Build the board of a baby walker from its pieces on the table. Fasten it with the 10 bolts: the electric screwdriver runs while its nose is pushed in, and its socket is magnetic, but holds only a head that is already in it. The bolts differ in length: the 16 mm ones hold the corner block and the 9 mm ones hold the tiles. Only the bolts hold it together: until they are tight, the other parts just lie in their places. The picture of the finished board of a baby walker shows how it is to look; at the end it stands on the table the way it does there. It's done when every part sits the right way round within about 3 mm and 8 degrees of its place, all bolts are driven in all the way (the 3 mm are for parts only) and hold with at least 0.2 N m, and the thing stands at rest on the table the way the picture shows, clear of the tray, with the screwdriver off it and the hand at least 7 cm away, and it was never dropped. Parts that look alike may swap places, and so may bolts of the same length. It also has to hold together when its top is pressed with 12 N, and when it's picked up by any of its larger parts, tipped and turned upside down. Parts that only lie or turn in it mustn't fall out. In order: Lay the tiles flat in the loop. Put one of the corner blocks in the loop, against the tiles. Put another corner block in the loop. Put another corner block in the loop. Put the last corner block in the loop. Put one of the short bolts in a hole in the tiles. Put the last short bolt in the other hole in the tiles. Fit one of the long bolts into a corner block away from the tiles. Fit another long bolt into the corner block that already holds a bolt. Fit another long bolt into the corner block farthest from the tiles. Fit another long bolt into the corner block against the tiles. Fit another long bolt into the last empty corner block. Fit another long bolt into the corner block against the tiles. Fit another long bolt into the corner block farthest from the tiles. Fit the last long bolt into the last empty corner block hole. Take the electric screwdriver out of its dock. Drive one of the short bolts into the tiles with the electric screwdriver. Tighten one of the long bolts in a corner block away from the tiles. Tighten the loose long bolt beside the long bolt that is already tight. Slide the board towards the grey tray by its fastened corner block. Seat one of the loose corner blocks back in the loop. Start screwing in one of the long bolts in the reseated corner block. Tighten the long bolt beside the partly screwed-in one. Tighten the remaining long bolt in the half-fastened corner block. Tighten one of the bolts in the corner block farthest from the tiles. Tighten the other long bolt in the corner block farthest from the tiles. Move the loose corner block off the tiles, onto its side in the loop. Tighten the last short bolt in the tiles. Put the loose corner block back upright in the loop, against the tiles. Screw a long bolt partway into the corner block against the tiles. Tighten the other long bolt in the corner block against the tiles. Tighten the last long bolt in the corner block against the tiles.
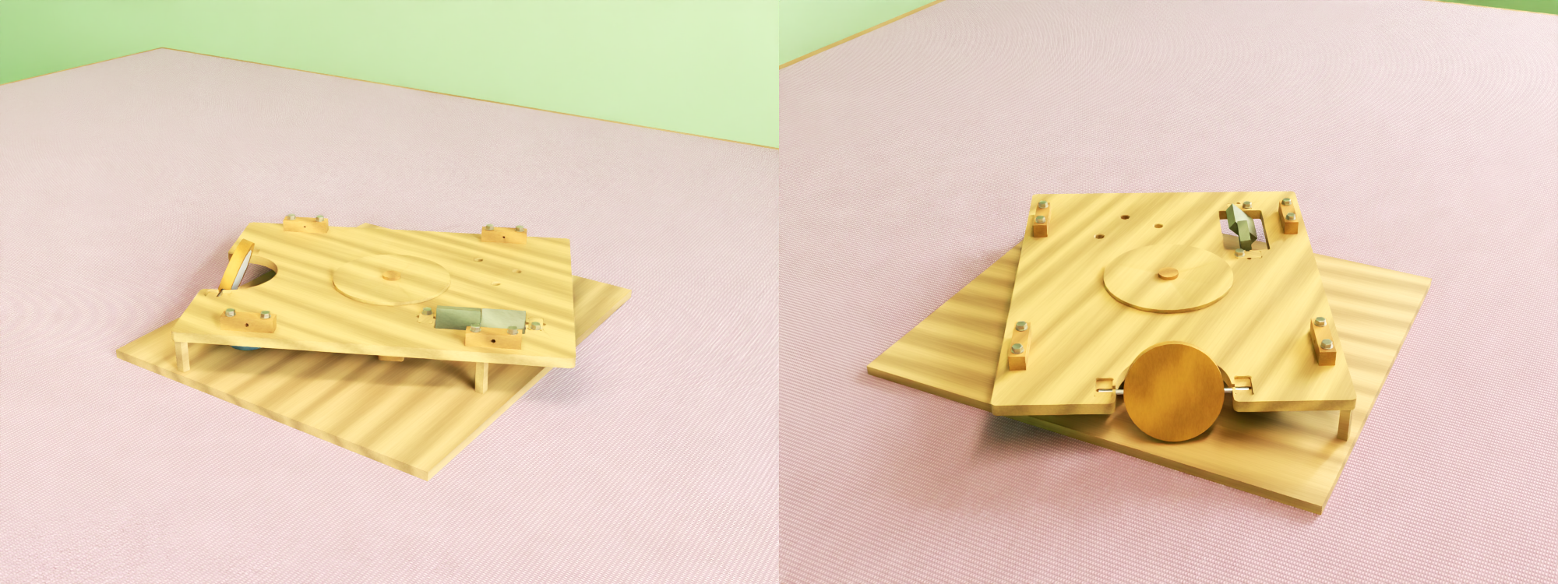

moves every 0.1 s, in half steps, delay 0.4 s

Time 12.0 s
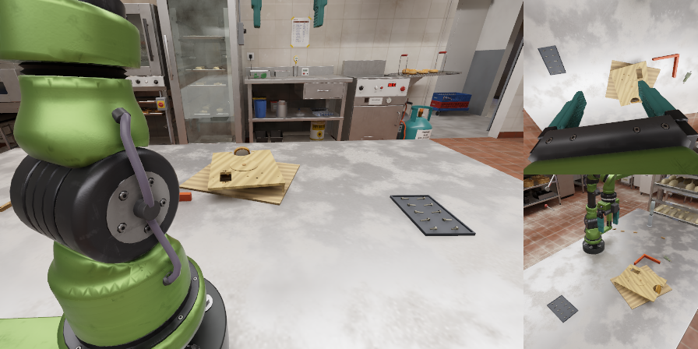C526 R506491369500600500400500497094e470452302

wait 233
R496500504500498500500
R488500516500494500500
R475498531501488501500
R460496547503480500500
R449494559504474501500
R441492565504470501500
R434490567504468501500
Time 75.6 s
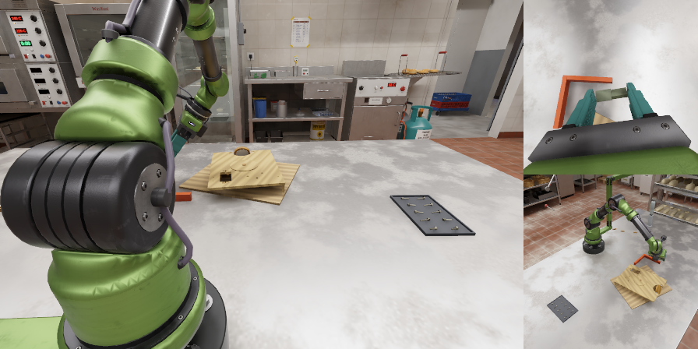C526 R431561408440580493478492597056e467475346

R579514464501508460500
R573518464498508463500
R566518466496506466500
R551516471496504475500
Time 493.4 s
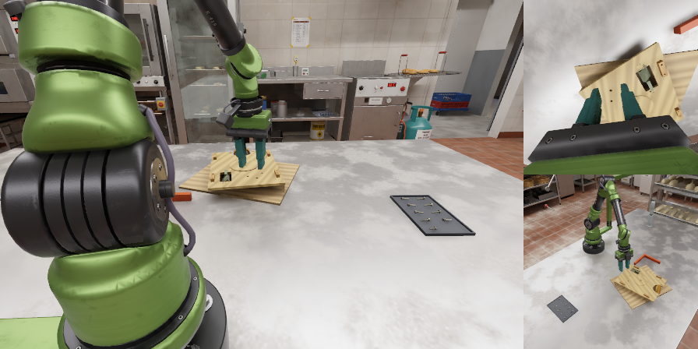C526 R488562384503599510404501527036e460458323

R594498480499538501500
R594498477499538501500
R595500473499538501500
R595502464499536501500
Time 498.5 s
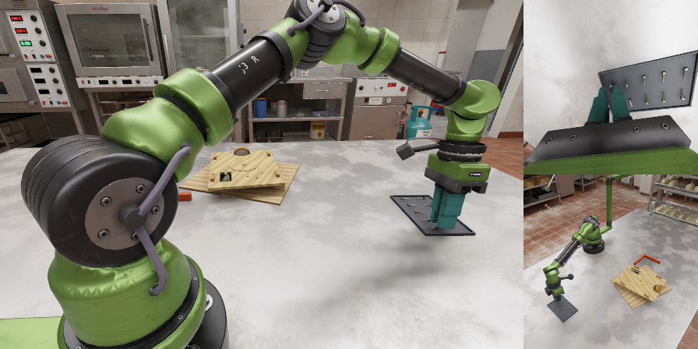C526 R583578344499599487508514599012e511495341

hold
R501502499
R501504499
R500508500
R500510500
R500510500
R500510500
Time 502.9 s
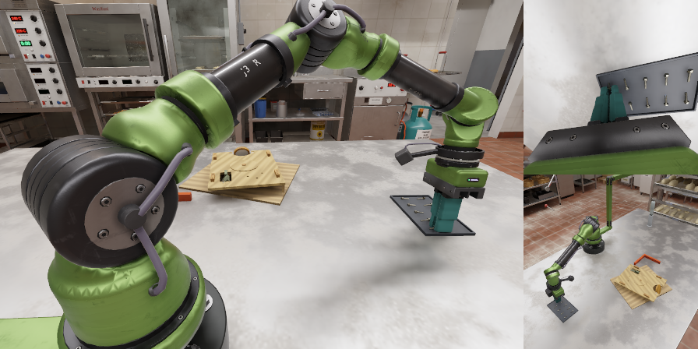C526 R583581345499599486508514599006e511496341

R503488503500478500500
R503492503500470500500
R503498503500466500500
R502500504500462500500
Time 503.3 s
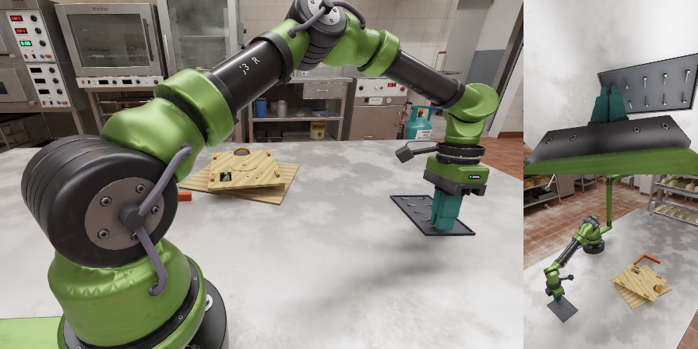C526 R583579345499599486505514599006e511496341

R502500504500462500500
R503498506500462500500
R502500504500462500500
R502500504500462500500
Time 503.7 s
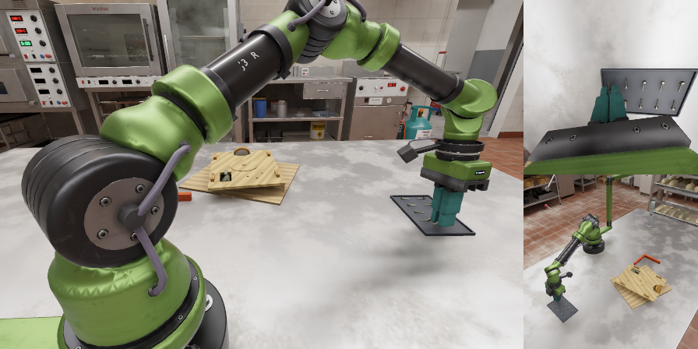C526 R583578345502599486483514598006e511493340

R503500503500462500500
R502502504500462500500
R500500503500462500500
R499500504500462500500
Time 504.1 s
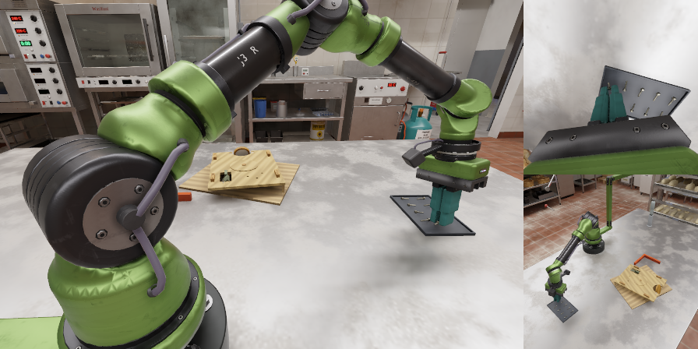C526 R584578346506599488456514589006e510491339

R500500503500462500500
R500500503500462500500
R500498503500462500500
R499498501500462500500
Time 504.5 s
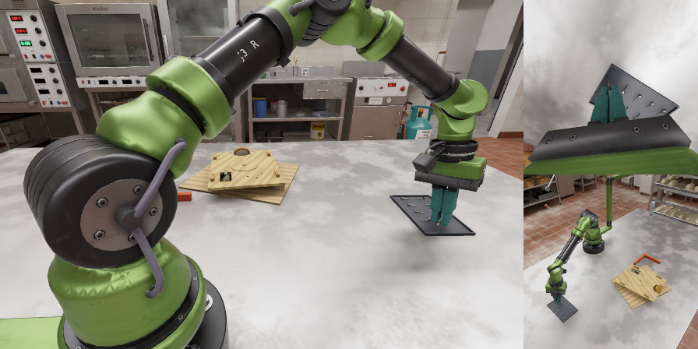C526 R584578347509599490433514573006e510488337

R497500503500462500500
R500500503500462500500
R500500503500462500500
R499500501500462500500
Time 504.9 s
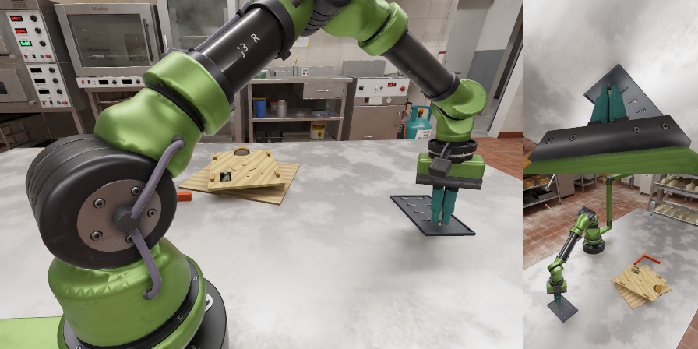C526 R584578348512599493415514551006e510486334

R500498500500462500500
R500498500500462500500
R499500499500462500500
R497500500500462500500
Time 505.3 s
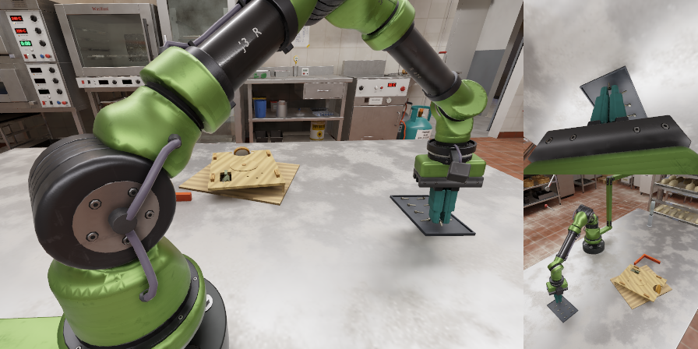C526 R584578348513599496404514525006e511483331

R500500500500462500500
R500500500500462500500e505496488
R500500500500462500500e503498494
R499502501500464500500e501500499
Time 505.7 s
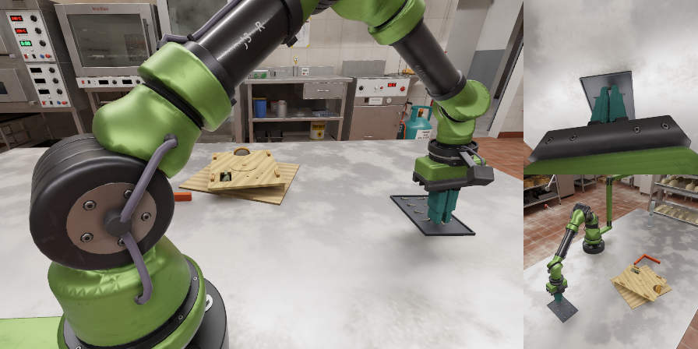C526 R583578348514599500401514497006e512481327

R499504499500470500500e500502503
R499508499500478500500
R500508500500486500500e502506504
R503508500
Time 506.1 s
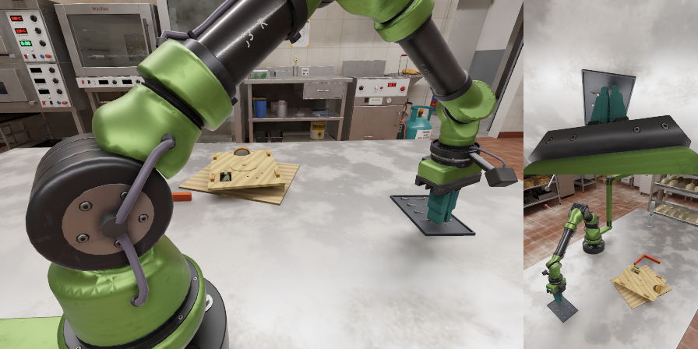C526 R583578348513599503405514472006e513480325

hold
R500502500
hold
hold
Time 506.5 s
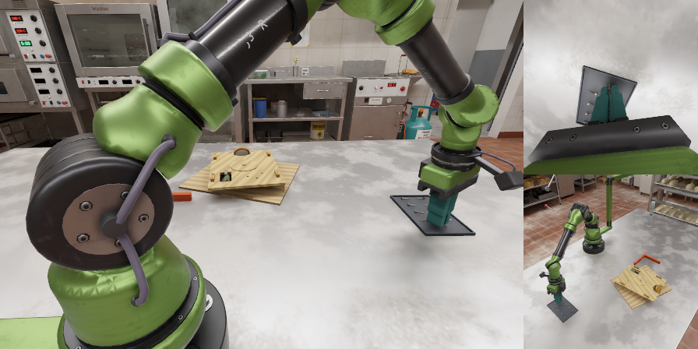C526 R583579348512599506411514456006e513481325

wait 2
R500502500
R500504500
R499508499
R497510500
R499510501
R499508501
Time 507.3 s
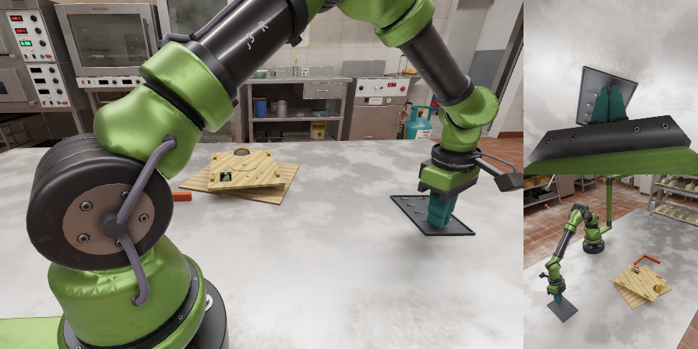C526 R583580348512599506411514456006e513481325

R500500500
hold
hold
hold
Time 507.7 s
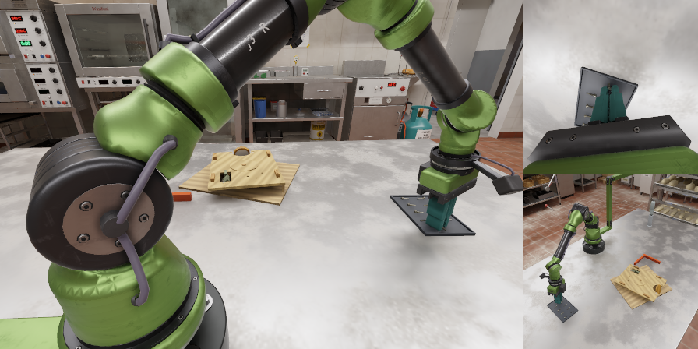C526 R583581348513599506411514456006e514482325

hold
hold
R500500500500500500515
R500500500500500500506
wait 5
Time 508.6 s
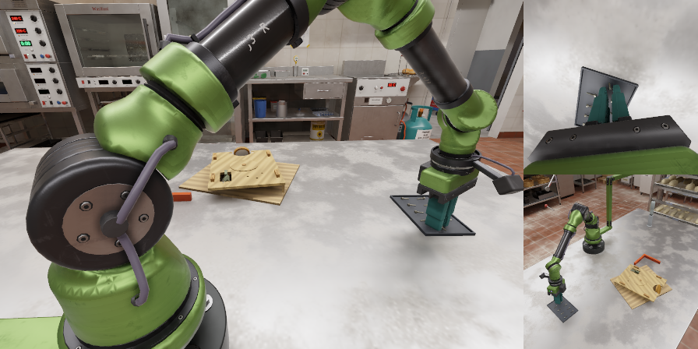C526 R583581348513599506411514456018e514482325

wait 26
R500498500
R499492501
R497480500499498501500
R497466497493498502500
R494458495485498502524
R487456491473496506500
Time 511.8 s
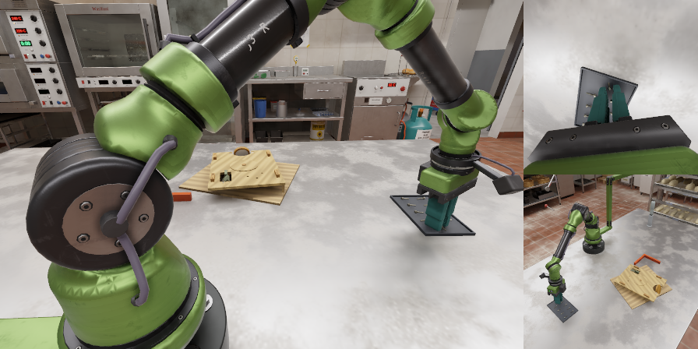C526 R583581348512599506411514456012e514481325

R484460485464494507500
R485470481455494505500
R490482478449496500500
R496490478447498493500
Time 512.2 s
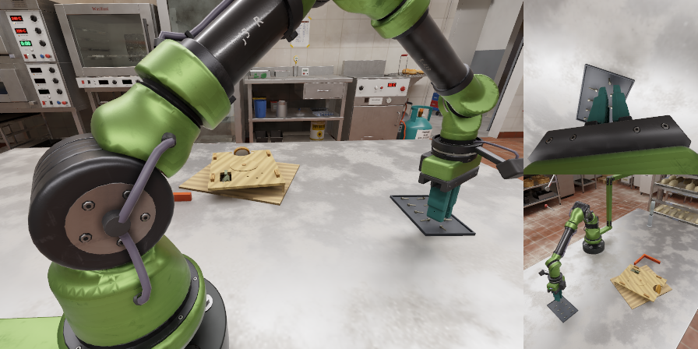C526 R582574348511599500412510454012e511479326

R503496481447500487500
R509500487448500480500
R515504495451498474500
R519510503453498468500
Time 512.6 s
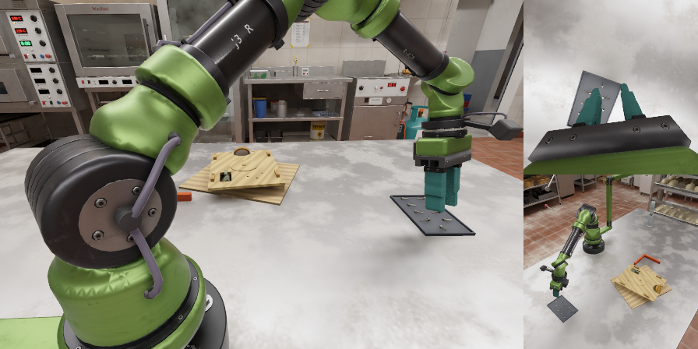C526 R579568344509595470414493450036e507483335

R517516510459498465500
R515522516464496465500
R512520516473496470500
R506518514483496480500
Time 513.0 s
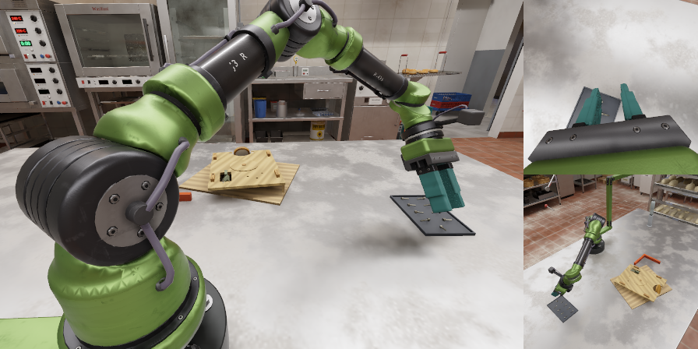C526 R581567341521575438412487454036e503495347

R503512508491498489500
R503506503
R503502500499500499500
hold
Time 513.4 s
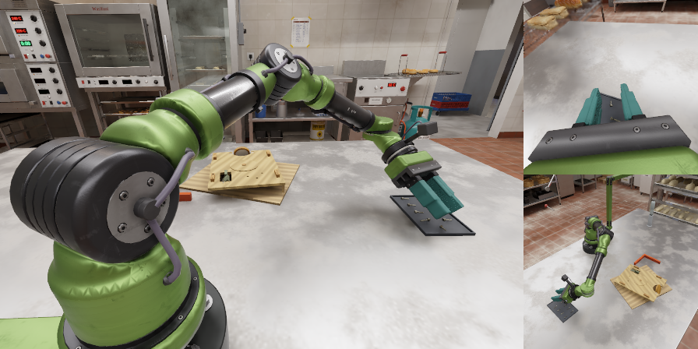C526 R584571344538549422411497455036e499511356

hold
hold
hold
hold
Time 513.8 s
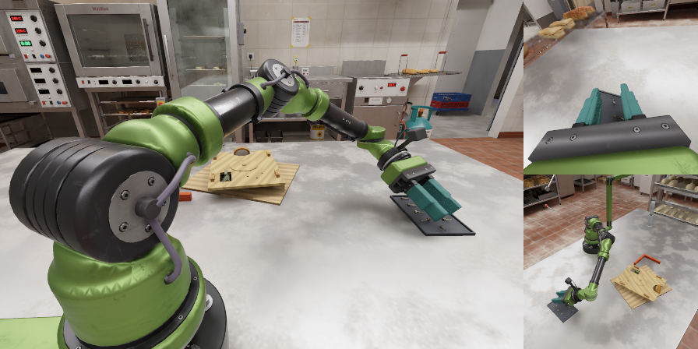C526 R585573345541544420411500454036e499515357

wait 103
R500500500500500500493
R500504500
R500510500
R500514500500500500504
R499512499500500500504
R499510499500500500504
hold
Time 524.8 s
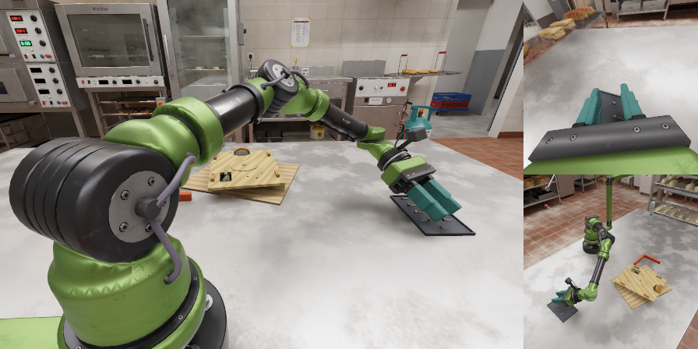C526 R585573345541544420411500454036e499516357

R500502500500500500504
R500500500500500500504
R500500500500500500490
R500498500500500500496
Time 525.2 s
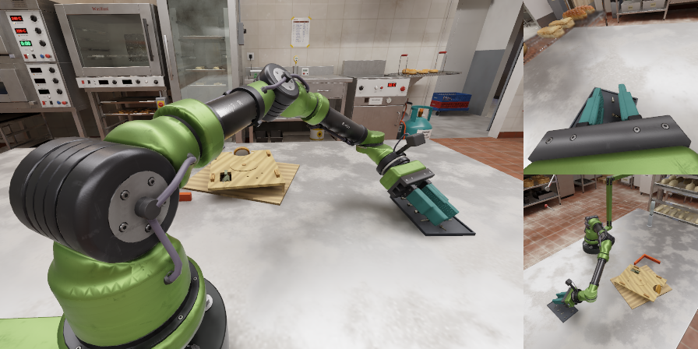C526 R585575345541544420411500454027e499517357

hold
R500500500
hold
hold
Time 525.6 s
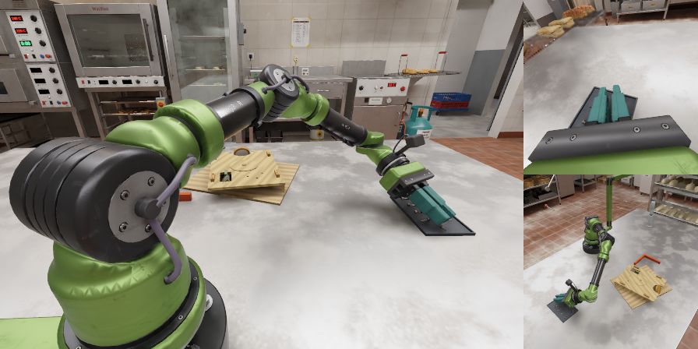C526 R585576345541544420411500454011e499517357

hold
hold
R501504499
R501506499
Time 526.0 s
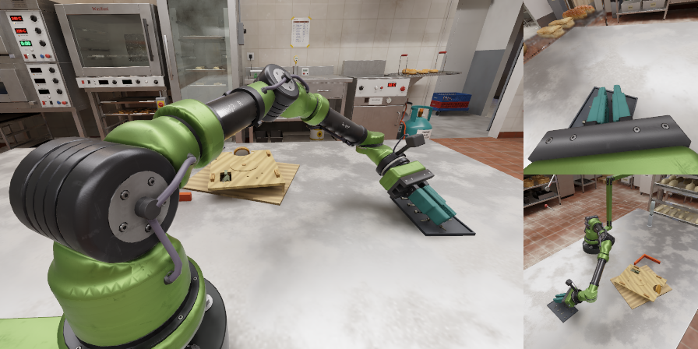C526 R585576345541544420411500454013e499517357

R500508500
R499510501
R499512499
R500510497
R501510499
R501510499
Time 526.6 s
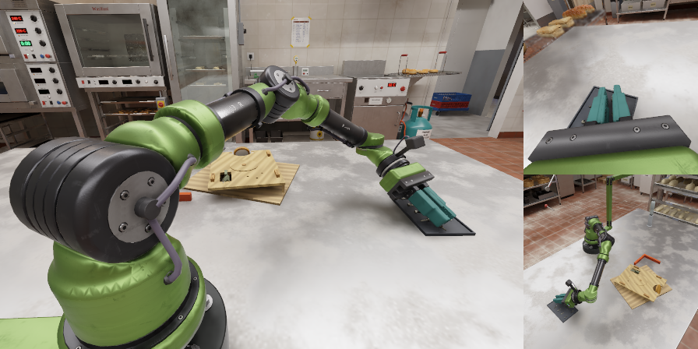C526 R585577345541544420411500454013e499518357

R499500499
hold
hold
hold
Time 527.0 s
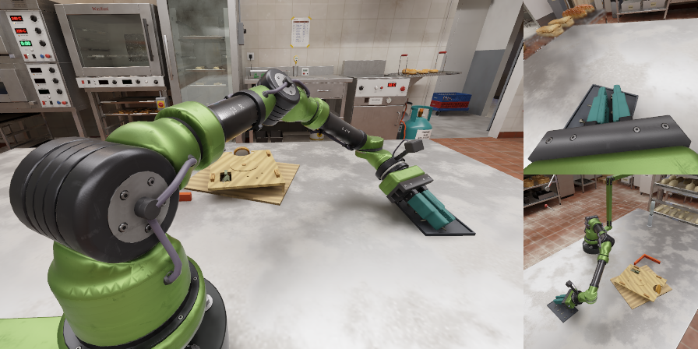C526 R585578344542543420411500454013e500519357

hold
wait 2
R500500500500500500495
hold
hold
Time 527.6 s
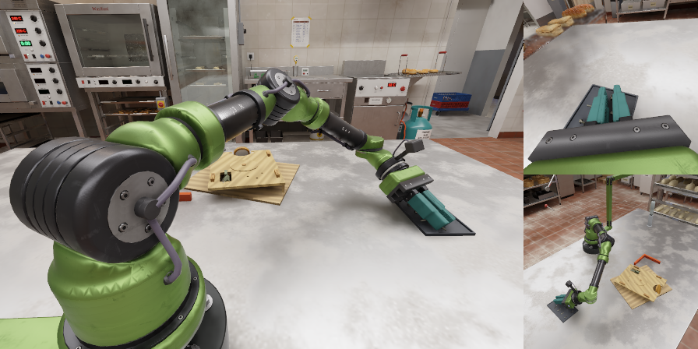C526 R585578344541544420411500454013e500519357

R500500500500500500497
hold
hold
hold
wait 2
